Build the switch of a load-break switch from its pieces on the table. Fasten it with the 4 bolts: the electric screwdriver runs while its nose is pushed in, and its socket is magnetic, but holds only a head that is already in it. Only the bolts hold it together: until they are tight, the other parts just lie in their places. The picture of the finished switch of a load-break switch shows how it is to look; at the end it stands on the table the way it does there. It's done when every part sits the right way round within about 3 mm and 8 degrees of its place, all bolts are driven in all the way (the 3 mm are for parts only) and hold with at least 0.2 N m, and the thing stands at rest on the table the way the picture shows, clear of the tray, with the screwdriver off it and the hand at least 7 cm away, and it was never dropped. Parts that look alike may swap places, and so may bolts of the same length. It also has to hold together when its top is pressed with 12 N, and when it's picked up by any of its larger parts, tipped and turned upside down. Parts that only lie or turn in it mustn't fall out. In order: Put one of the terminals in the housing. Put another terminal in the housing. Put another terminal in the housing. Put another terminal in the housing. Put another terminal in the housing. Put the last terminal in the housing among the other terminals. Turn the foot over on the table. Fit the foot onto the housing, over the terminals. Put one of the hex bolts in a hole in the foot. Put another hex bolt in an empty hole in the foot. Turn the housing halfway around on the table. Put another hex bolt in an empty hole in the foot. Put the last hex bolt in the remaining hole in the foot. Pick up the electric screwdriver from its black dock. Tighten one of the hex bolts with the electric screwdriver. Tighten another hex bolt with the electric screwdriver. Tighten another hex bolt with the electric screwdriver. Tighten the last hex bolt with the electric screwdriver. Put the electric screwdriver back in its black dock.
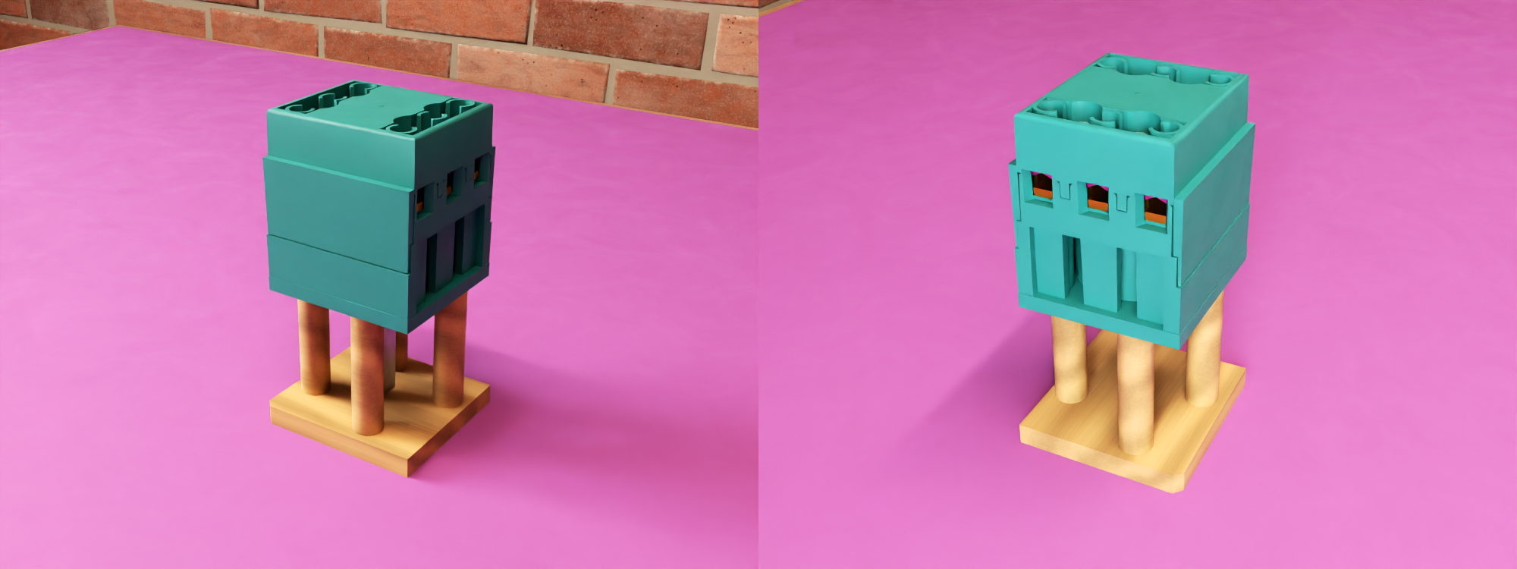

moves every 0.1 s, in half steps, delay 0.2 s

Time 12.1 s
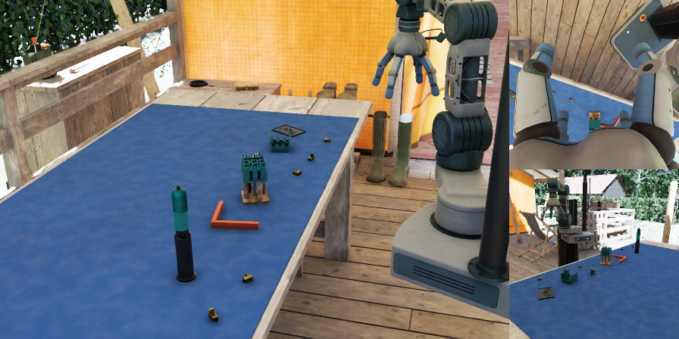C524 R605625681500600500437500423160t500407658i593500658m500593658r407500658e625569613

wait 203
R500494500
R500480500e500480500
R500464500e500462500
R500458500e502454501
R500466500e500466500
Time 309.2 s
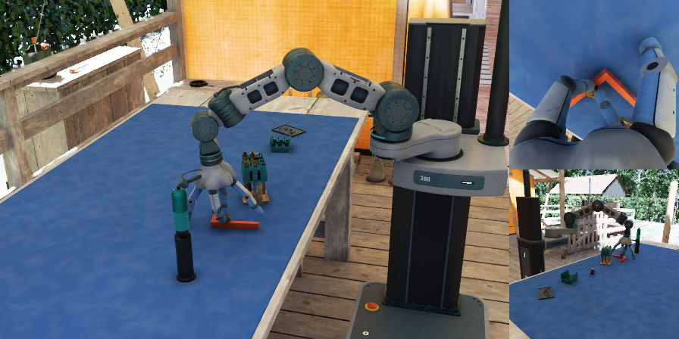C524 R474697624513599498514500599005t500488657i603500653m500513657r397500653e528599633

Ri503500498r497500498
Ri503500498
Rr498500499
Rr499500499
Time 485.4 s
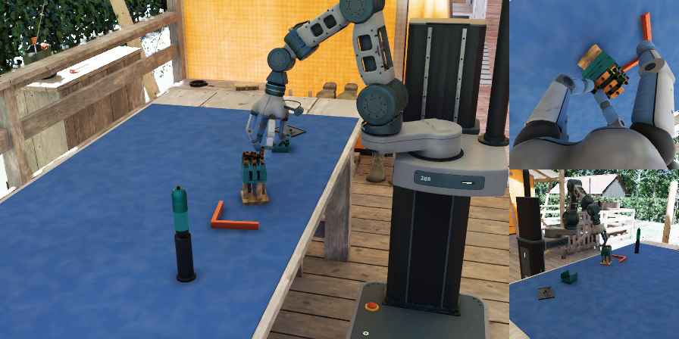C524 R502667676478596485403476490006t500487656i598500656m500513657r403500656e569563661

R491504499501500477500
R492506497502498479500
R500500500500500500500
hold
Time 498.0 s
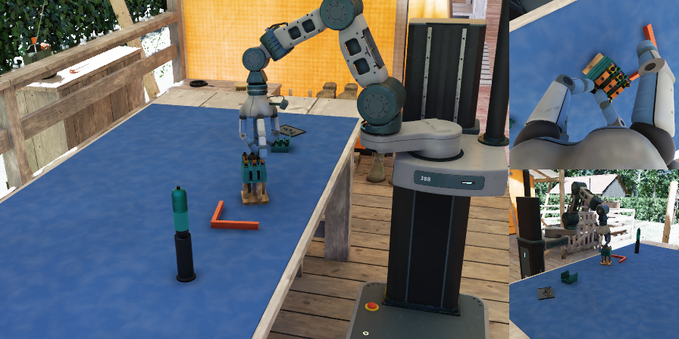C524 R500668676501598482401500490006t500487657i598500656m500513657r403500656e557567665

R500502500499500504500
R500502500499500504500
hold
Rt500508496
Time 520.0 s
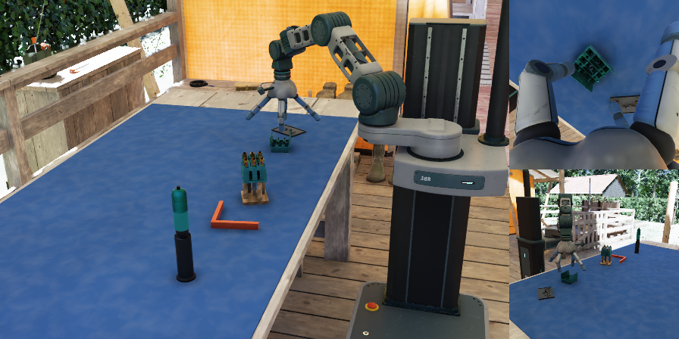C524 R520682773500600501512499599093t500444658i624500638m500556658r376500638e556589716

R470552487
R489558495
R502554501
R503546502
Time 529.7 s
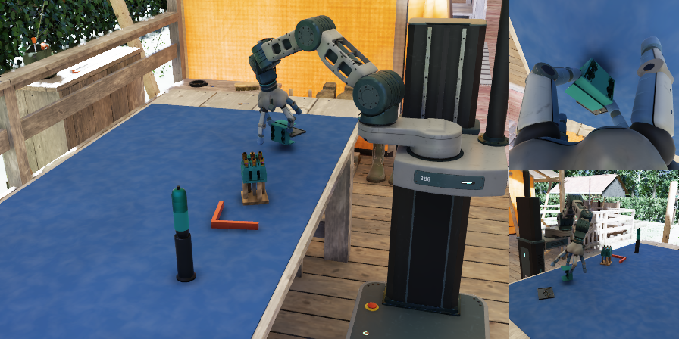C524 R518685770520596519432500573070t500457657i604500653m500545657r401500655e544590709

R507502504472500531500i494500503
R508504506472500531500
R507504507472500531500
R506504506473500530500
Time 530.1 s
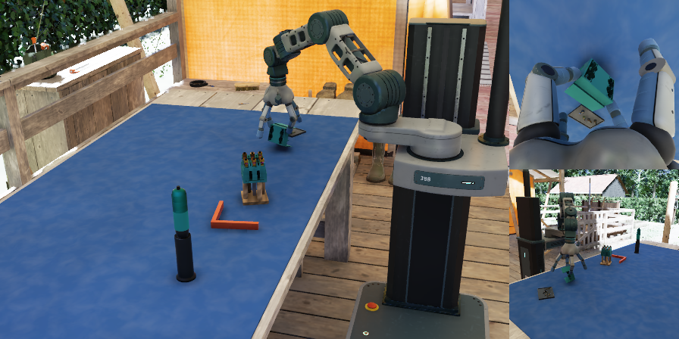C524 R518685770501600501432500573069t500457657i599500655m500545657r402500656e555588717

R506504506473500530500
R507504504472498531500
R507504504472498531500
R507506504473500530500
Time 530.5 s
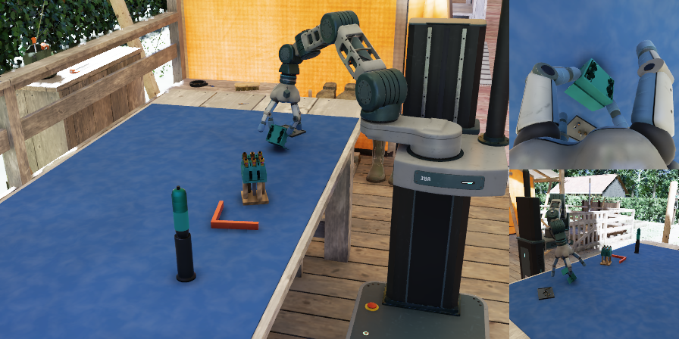C524 R518686771481597482432500573069t500457657i597500656m500545657r402500656e565591729

R506508502477500528500
R504506501485500519500
hold
hold
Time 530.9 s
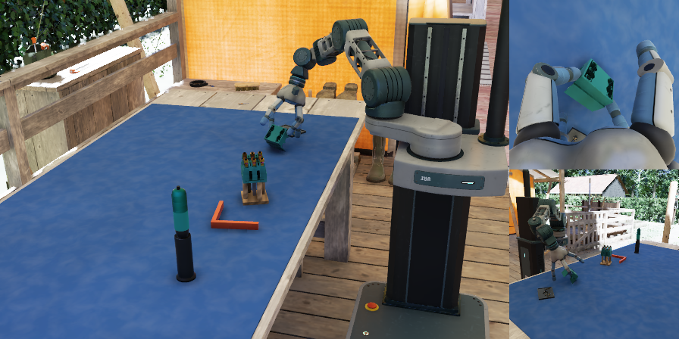C524 R519687771463587466432500573069t500457657i597500656m500545657r402500656e574600744

hold
hold
Rt500506499m500488497
Rt500505499m500490498
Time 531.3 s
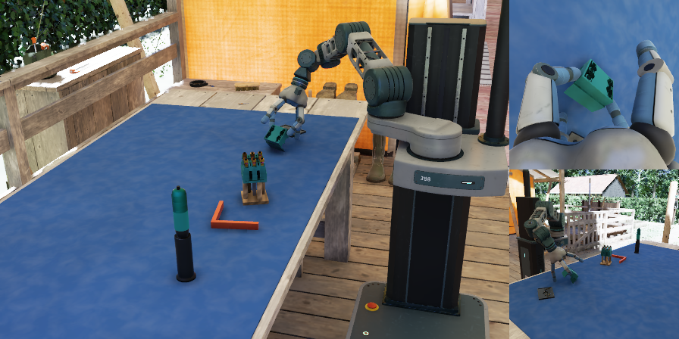C524 R519687771460584463432499573069t500457657i597500656m500545657r402500656e576602746

R502502501t500504499m500491498
R508504506t500504500i502500499m500492499r498500499
R512504511t500503500i504500498m500493499r496500498
R515506513501500498500i506500497r494500497
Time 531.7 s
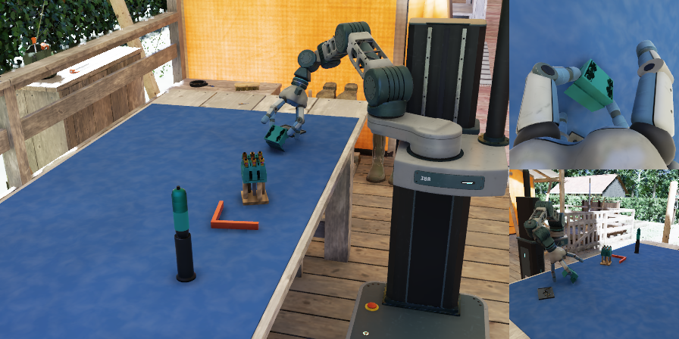C524 R519688771460584463432499573070t500456657i597500656m500545657r402500656e576602746

R515508513502500497500i507500496m500494499r494500496
R514508512506500494500i506500497r494500496
R513508513508500491500i505500497r495500497
R511508512508500491500i504500497r496500498
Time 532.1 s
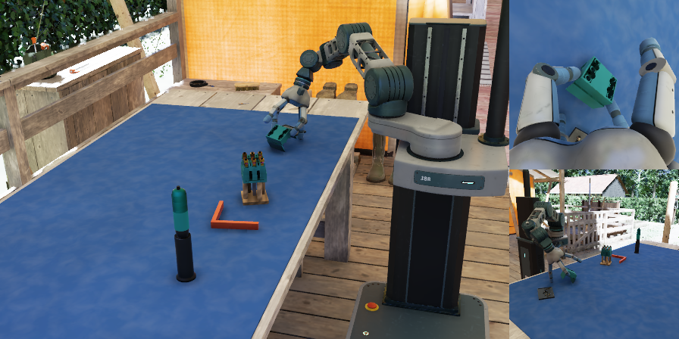C524 R522689774461585464432500573071t500456657i603500653m500546657r397500653e578603747

R512510511509500490500i504500498r497500498
R510510509509500490500i503500498r498500498
R509508508511500488500t500503499m500495499r498500499
R510512509511500488500i501500499r498500499
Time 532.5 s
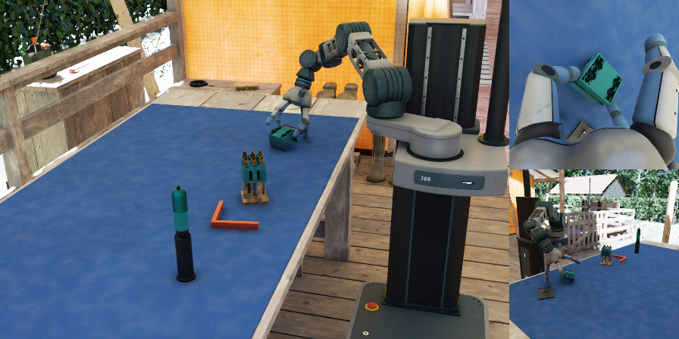C524 R525691777466589469432499573071t500456658i608500650m500546657r392500650e576602745

R510512509511500488500
R509512508513500487500
R507508507512500489500
R505504503i501500500
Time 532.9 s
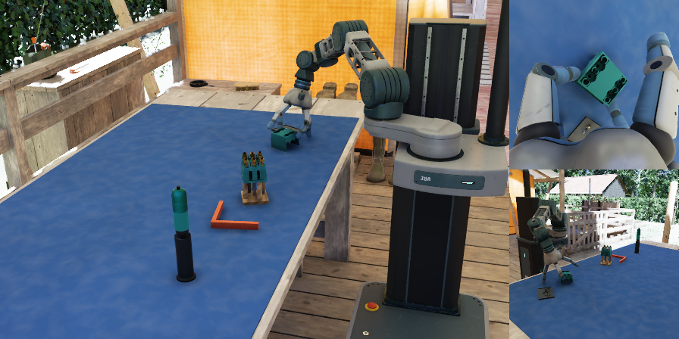C524 R527693778473593475432500573070t500456657i610500649m500546657r389500649e573600741

hold
Rt500502500
hold
Ri501500499
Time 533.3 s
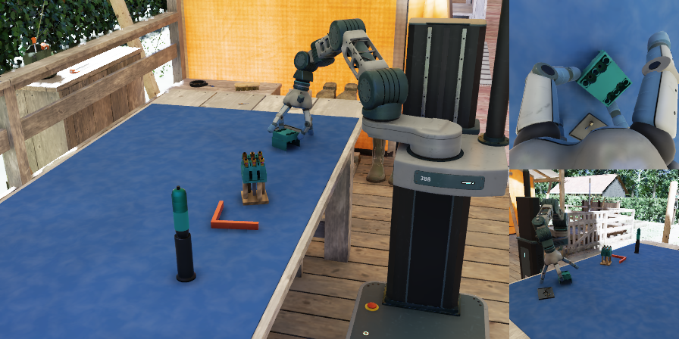C524 R528694780477595480431499573070t500456657i611500648m500546657r389500649e571598738

R500502500t500501500m500498500
Rt500500499i499500500m500501500
Rt500498500i500500501m500503500
Rt500496500m500504500
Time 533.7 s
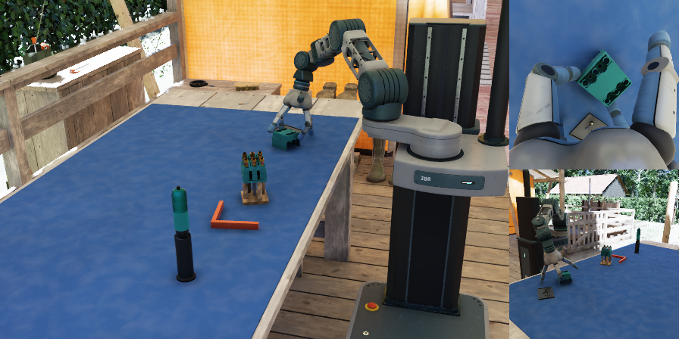C524 R528695780478595480431499573071t500456657i612500648m500546657r389500649e571598738

Rt500487500i504500497m500511500r496500497
Rt500487500i508500494m500511500r491500494
Ri506500495r490500492
Ri506500495r491500493
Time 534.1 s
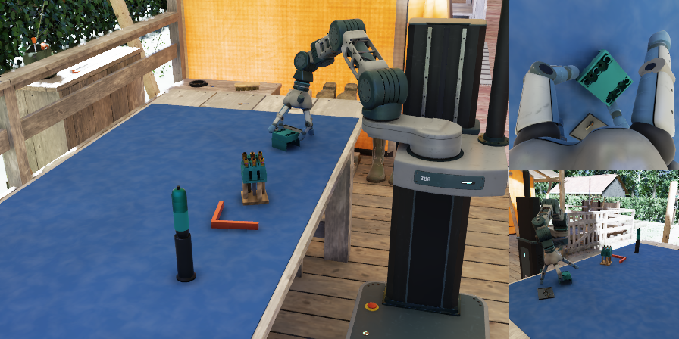C524 R528695780478595480432499573081t500450657i613500648m500551657r389500648e571599738

Ri506500495r495500495
Ri505500495
Rr498500498
Ri502500498
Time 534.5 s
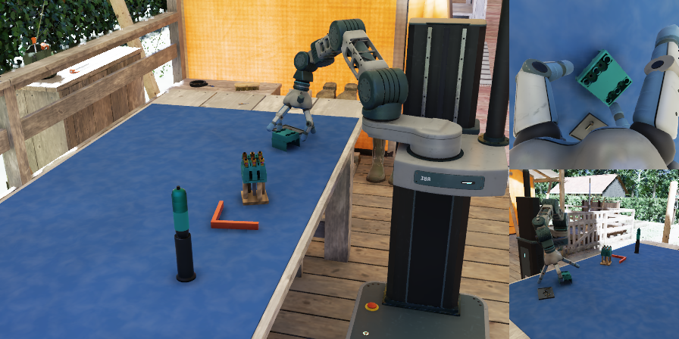C524 R528695780478595480432499573099t500441657i620500642m500559657r378500640e571599738

hold
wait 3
R500490500
R499474497
R499460497502500497500
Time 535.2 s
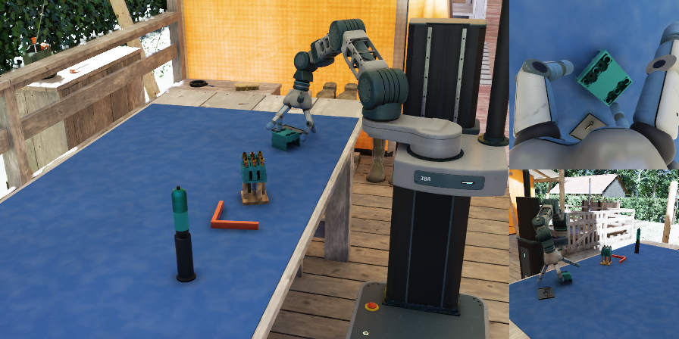C524 R528695780478595480432499573099t500441657i624500638m500559657r376500639e571599738

R496454499504500493500
R486452503513500485500
R478452504522500474500
R474458499526500472500
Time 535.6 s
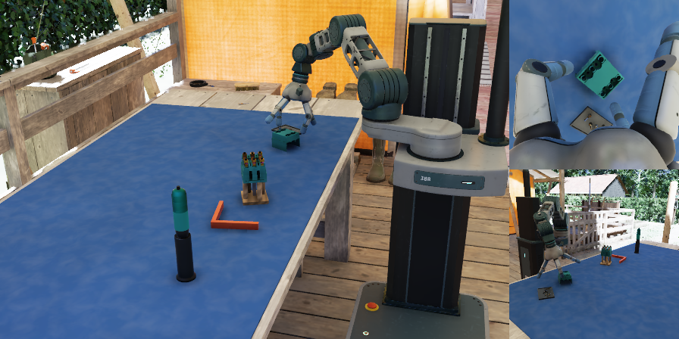C524 R528687780481597483432499573099t500441657i624500638m500559657r376500639e570595735

R479468498524500475500
R490480501517500482500
hold
hold
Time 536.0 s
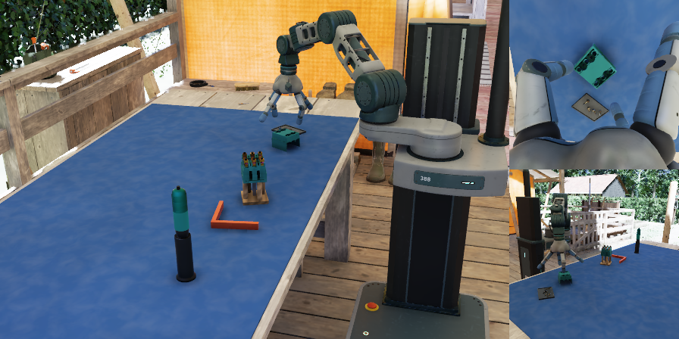C524 R524679780497600498432499573099t500441657i624500638m500559657r376500638e561589724

hold
hold
hold
hold
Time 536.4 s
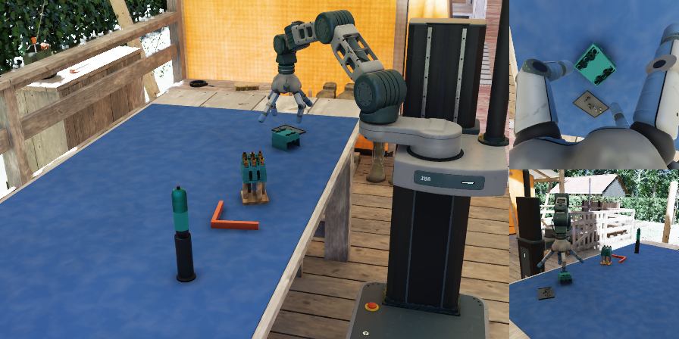C524 R524678781499600500432499573099t500441657i624500638m500559657r376500638e559589722

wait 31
Rt500498501i499500501m500502501r501500501
Rt500489502i492500506m500510502r508500506
Rt500480502i481500513m500522502r519500513
Rt500474500i474500516m500526500r526500516
Rt500477498i477500513m500525498r523500513
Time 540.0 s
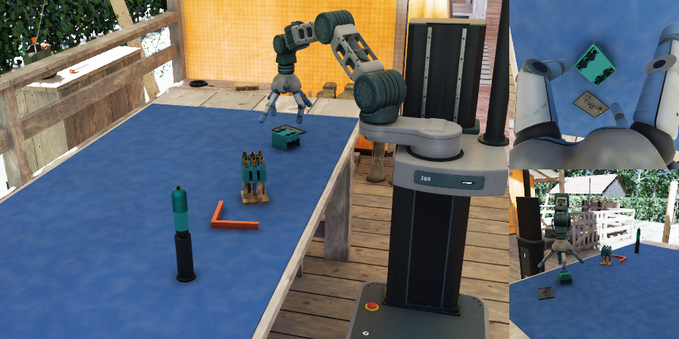C524 R524678781499600501432499573111t500434659i620500642m500565659r381500642e559589721

Rt500485498
hold
hold
hold
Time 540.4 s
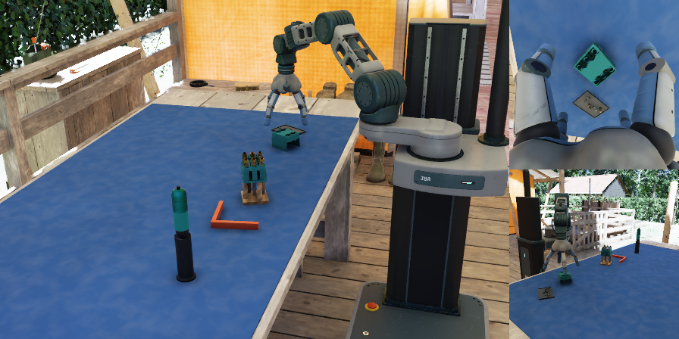C524 R524678781499600501432499573160t500407658i595500656m500592658r405500657e559589721

Rt500505500i494500500m500495500r505500500
Rt500512500i487500500m500488500r513500500
R500498500t500512500i488500500m500488500
Rt500511500i488500500m500489500r511500500
Rt500511500i488500500m500489500r511500500
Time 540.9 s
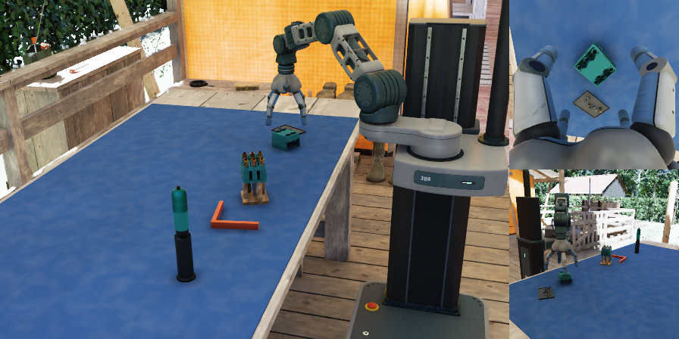C524 R524678781499600501432499573152t500415658i585500658m500586658r414500658e559589721

Rt500511500i488500500m500489500r512500500
Rt500511500i488500500m500489500r512500500
Rt500502500i495500500m500496500r504500500
Rt500514500i478500500m500479500r521500500
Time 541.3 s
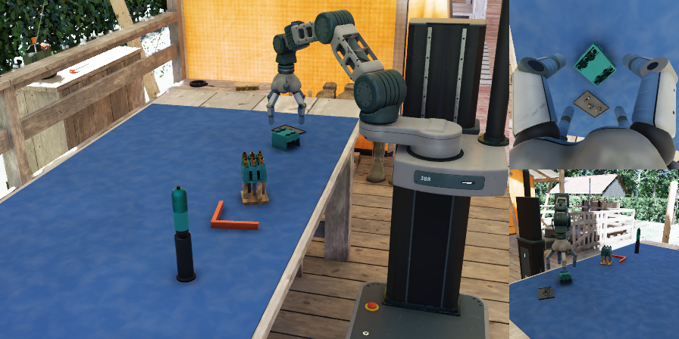C524 R524678781499600501432499573125t500429658i572500658m500573658r428500658e559589721

Rt500526497i460500494m500460495r539500495
Rt500534494i451500488m500450489r549500489
Rt500491500i514500500m500512500r487500500
hold
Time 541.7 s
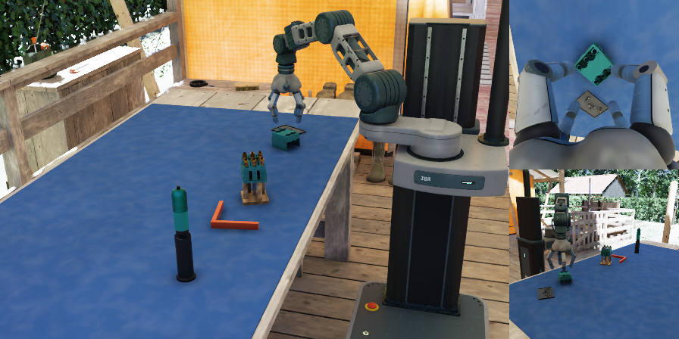C524 R524678781499600501432499573075t500450657i543500656m500545657r456500657e559589721

Rm500534504
Rr485500500
hold
hold
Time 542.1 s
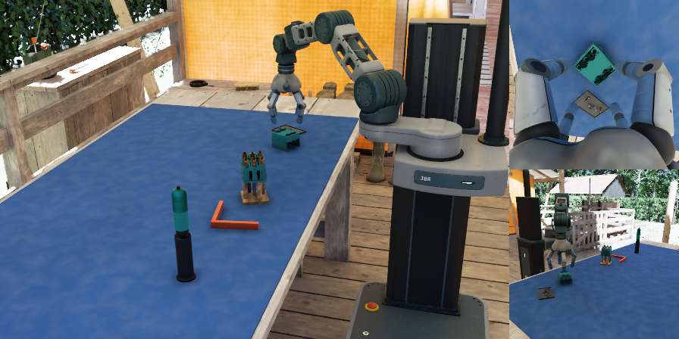C524 R524678781499600501432499573107t500436658i562500658m500562658r437500658e559589721

hold
Ri501500500
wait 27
R500510493
R498522484
R498534477
R498542474
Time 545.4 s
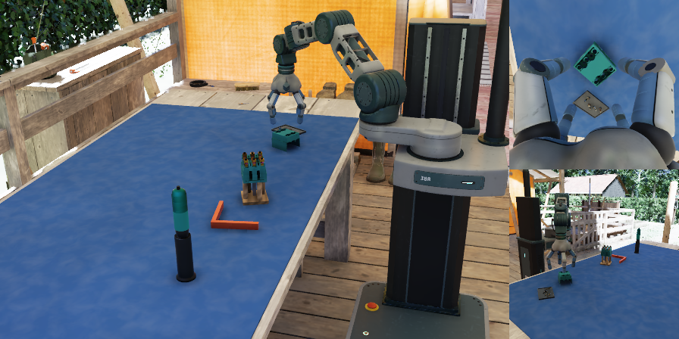C524 R524679780499600501432499573111t500435658i565500658m500565658r435500658e558589721

R497544479
R497540486
R497534493
R498530499
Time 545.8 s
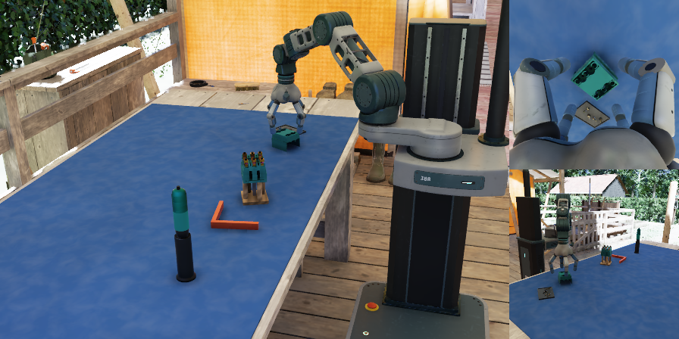C524 R523687776499600501432499573111t500435658i565500658m500565658r435500658e557590720

R499520502
R502510501
hold
hold
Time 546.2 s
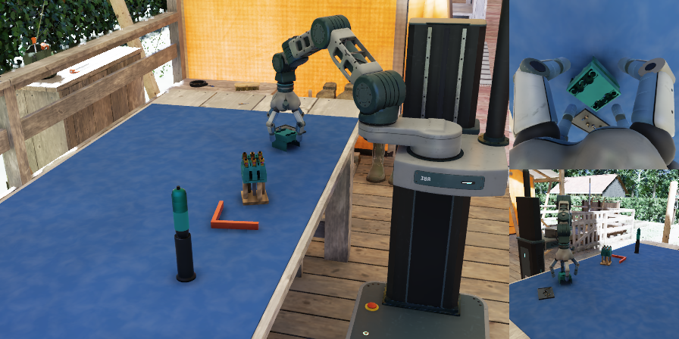C524 R523693775500600500432499573111t500435658i565500658m500565658r435500658e556593721

hold
Rt500503500i497500500m500497500r503500500
Rt500512500i488500500m500488500r512500500
hold
Rt500512500i488500500m500488500r512500500
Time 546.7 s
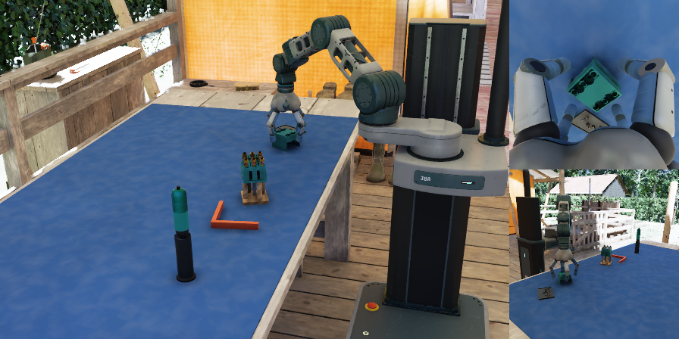C524 R523693775499600501432499573108t500436658i564500658m500564658r436500658e556593721

Rt500512500i488500500m500488500r512500500
Rt500512500i488500500m500488500r512500500
Rt500512500i488500500m500488500r512500500
Rt500506500i487500500r513500500
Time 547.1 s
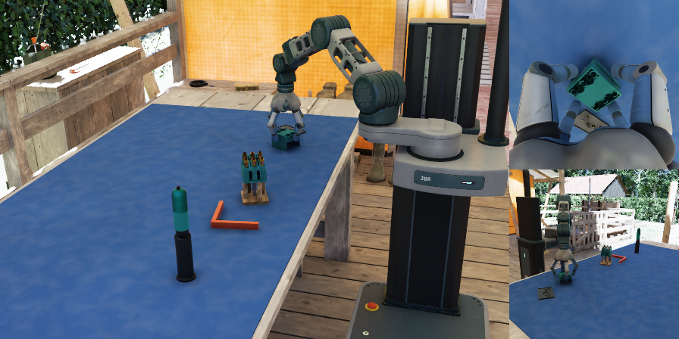C524 R523693775499600501432499573077t500453658i549500658m500549658r451500658e556593721

Rt500499500i487500500m500500499r513500500
Rt500504498i499500499m500496498r501500499
Rt500508498i495500498m500490498r504500498
Rt500512497i490500496m500485497r509500496
Rr510500497
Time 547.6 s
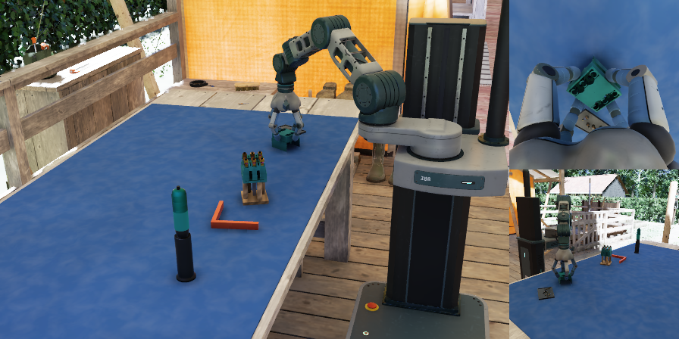C524 R523693775499600501432499573071t500456658i540500658m500546658r461500658e556593721

Rt500510498
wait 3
R500494500
R498480499
R498460499
R497442498
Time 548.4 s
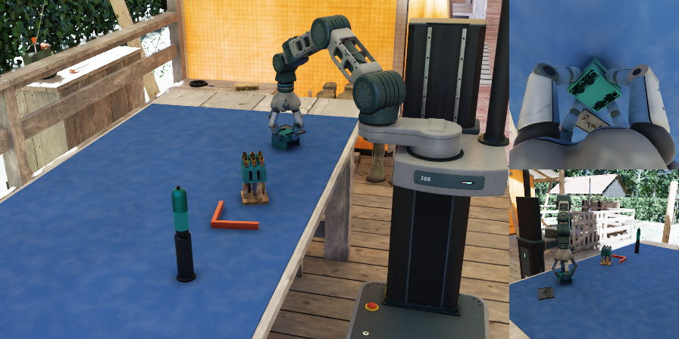C524 R523693775499600501432499573069t500457658i539500658m500546658r462500657e556593721

R497424501
R500408500
R504396498i490500497
R501394488498502499500
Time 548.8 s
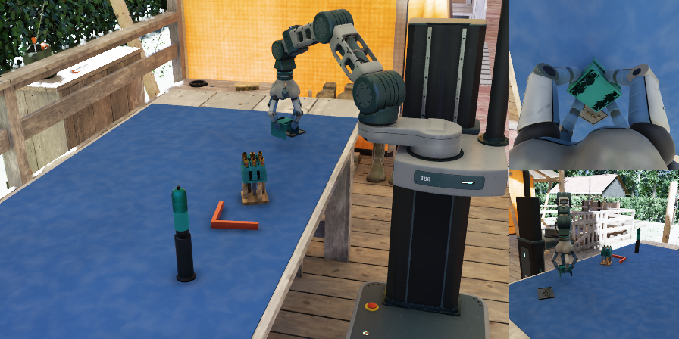C524 R522680775499600501432499573069t500457658i539500658m500546658r462500657e557588718

R494402469498506499500
R488422443498512499500
R483446421500516500500
R480470404500518500500
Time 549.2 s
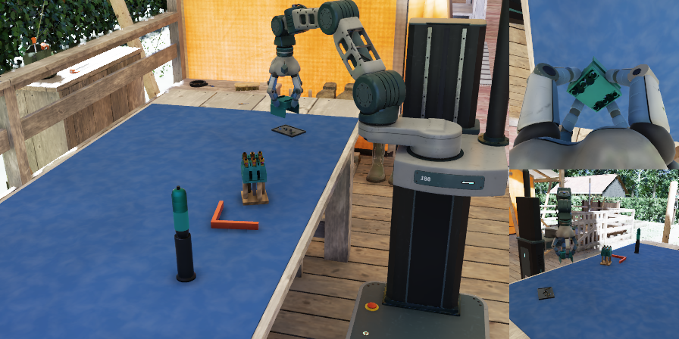C524 R522659771499600501434499575069t500457658i539500657m500546658r462500657e560580712

R477488398498520499500e503464425
R477498395498520499500
R478502396498520499500
R481504396498520499500
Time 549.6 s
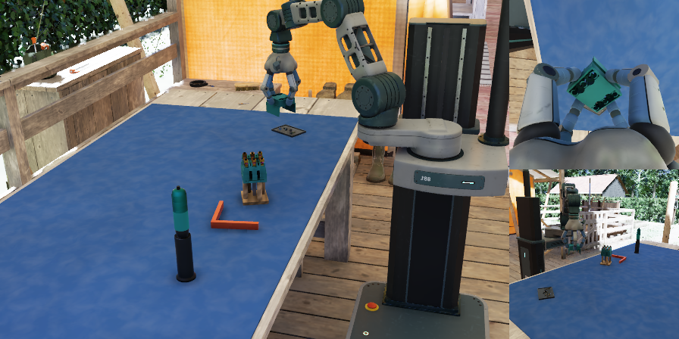C524 R518653751499600501445499583069t500457658i539500657m500546658r462500657e561572697

R480502397500520500500
R480498397500520500500
R483496397498520499500
R485496401498520499500
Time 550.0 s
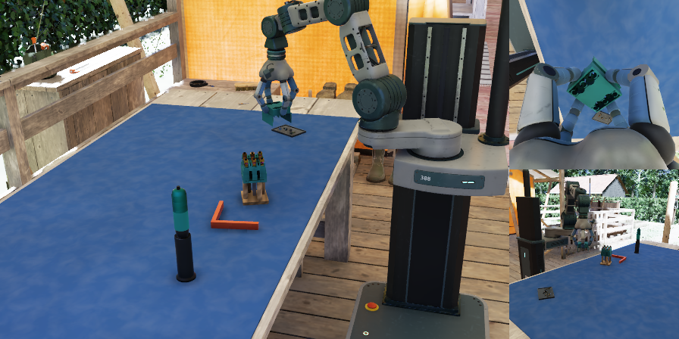C524 R514654730499600501457499590069t500457658i539500657m500546658r462500657e562568682

R487498402498520499500
R486500399500520500500
R486502396500520500500
R483502400500520500500
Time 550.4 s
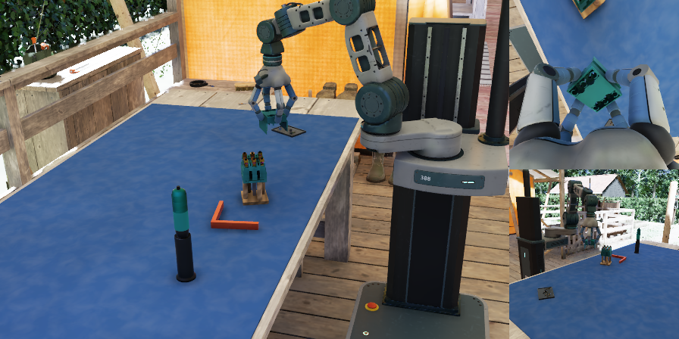C524 R511654709500600501471499596069t500457658i539500657m500546658r462500657e564565668

R482500408498518499500
R483496421498514499500
R486494438500510500500
R490498457500508500500
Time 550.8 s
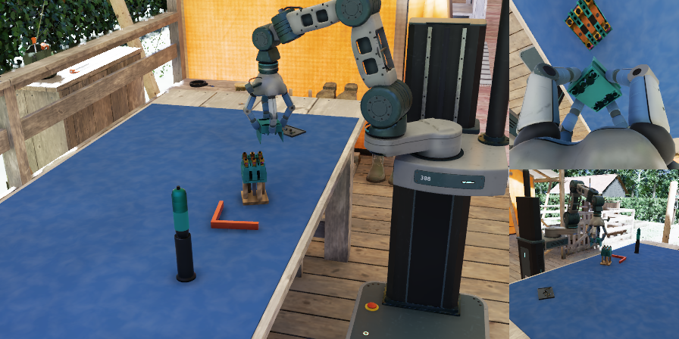C524 R507654689500600501485499599069t500457658i539500657m500546658r462500657e566564656

R494500477
hold
hold
hold
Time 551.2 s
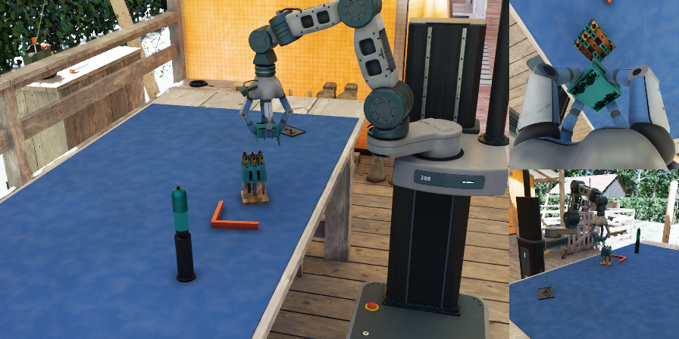C524 R505654681500600501490499599069t500457658i539500657m500546658r462500657e566564652

R500500500
Ri490501497r509501497
Ri490501497r509501497
Ri490501497r509501497
Ri490501497r509501497
Ri490501497r509501497
Rr509501497
Ri490501497
Ri490501497
R494498494i490501497r509501498
R484498477i490501497r509501498
R471500461i490501497r509501498
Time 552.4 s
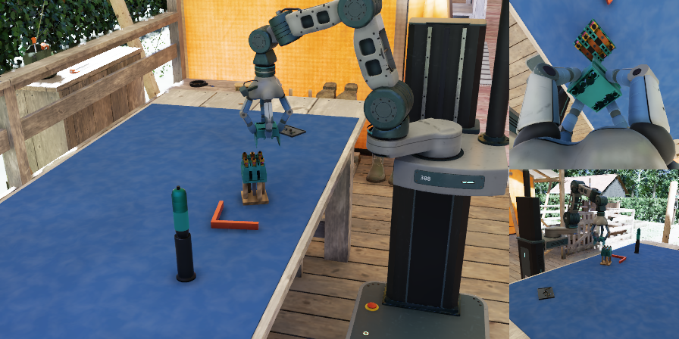C524 R505654681500600501489499599069t500457658i539500657m500546658r462500657e566564652

R459500446i490501496r509501497
R456506447503500499500i490501496r509501497
R466518460t500509498i490501497r509501497
R480528477i490501497r509501497
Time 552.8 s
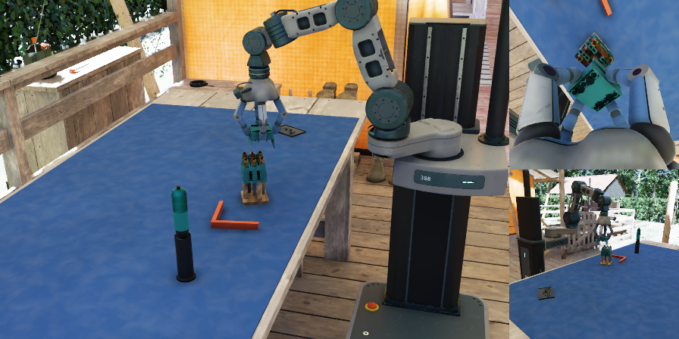C524 R500654674501600501489499599069t500457658i539500657m500546658r462500657e563565650

R491530492i490501497r509501497
R498524499i490501497r509501497
R502514501i490501497r509501497
Ri490501497r509501497
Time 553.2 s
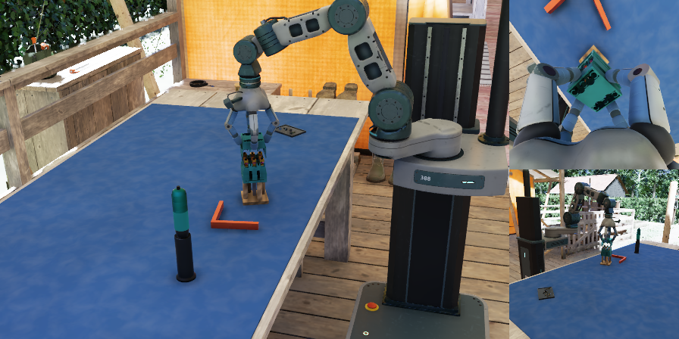C524 R495658668501600502489498599069t500457658i539500657m500546658r462500657e559567648

Ri490501497r509501497
Ri490501497r509501497
Ri490501497r509501497
Ri490501497r509501497
Ri490501497r509501497
Ri490501497r509501497
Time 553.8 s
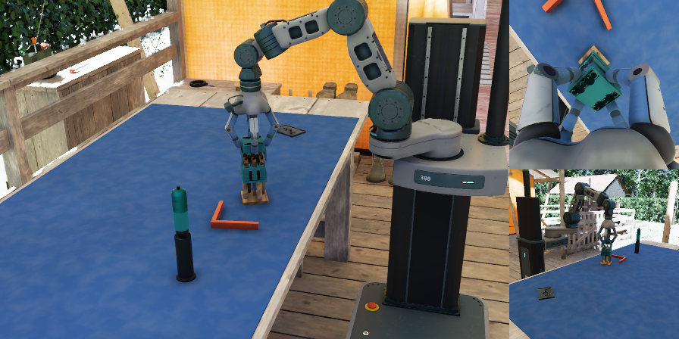C524 R495660668501600502490498599069t500457658i539500657m500546658r462500657e558567648

Ri490501497r509501497
Ri490501497r509501497
Ri490501497r509501497
R498504499i490501497r509501497
R498508499i490501497r509501497
R499508497i490501497r509501497
R501506498i490501497r509501497
R500504500i490501497r509501497
R499504502i490501497r509501497
